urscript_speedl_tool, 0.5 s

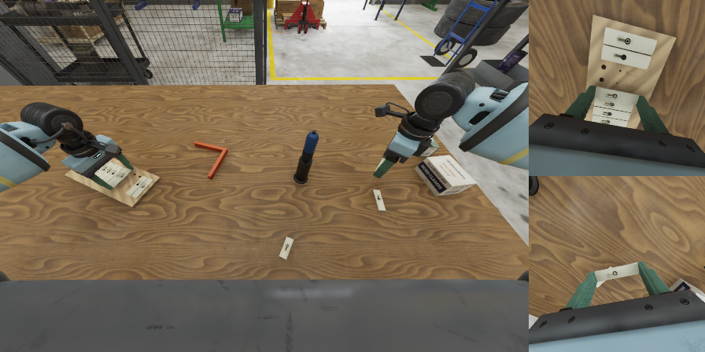R 345 398 319, 0 100 0, 64 0 77, 72. L -461 456 320, 0 100 0, -39 0 -92, 71. Base. Head 0 55. Camera 1249, 0 82 57, 100 0 0

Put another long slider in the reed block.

speedl(in_tool([0.000, 0.000, 0.000, 0.00, 0.00, 0.00]), a=5) # right
rq_move(98) # right
speedl(in_tool([-0.006, 0.002, 0.016, 0.00, 0.00, 0.00]), a=5) # left
rq_move(98) # left
set_base([0.000, 0.000, 0.000])
set_head([0.00, 0.00])
